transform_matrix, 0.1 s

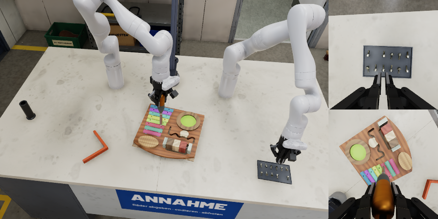R 372 -17 225, 0 0 -100, 76 -65 0, 34. L 530 542 71, 19 -1 -98, -5 -100 0, 8. Camera 1191 88 1103, -65 -7 -75, -11 99 0
right matrix: 0.646 0.763 0.001 0.372 0.763 -0.646 -0.001 -0.017 -0.001 0.001 -1.000 0.225; gripper: 0.034
left matrix: 0.981 -0.047 0.190 0.530 -0.047 -0.999 -0.005 0.542 0.190 -0.004 -0.982 0.071; gripper: 0.008

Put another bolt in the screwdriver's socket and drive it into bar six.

right matrix: 0.646 0.763 0.001 0.373 0.763 -0.646 -0.001 -0.016 -0.001 0.002 -1.000 0.222; gripper: 0.000
left matrix: 0.981 -0.048 0.190 0.542 -0.048 -0.999 -0.004 0.541 0.190 -0.005 -0.982 0.055; gripper: 0.009
